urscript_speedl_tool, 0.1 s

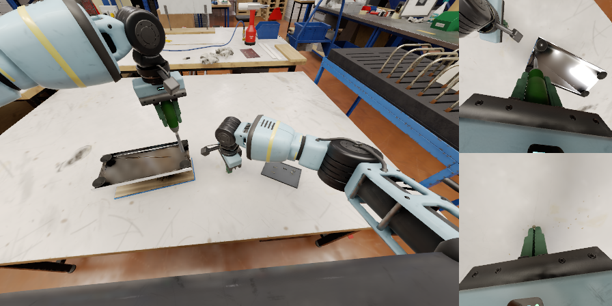R -1 523 360, 0 100 0, -41 0 91, 2. L -170 279 369, 0 100 0, -89 0 -45, 31. Base. Camera 536, 0 76 65, 100 0 0

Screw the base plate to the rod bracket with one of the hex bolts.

speedl(in_tool([0.010, 0.004, -0.043, 0.00, 0.00, 0.00]), a=5) # right
rq_move(255) # right
speedl(in_tool([0.009, -0.018, -0.040, 0.00, 0.00, 0.35]), a=5) # left
rq_move(253) # left
set_base([0.000, 0.000, 0.00])
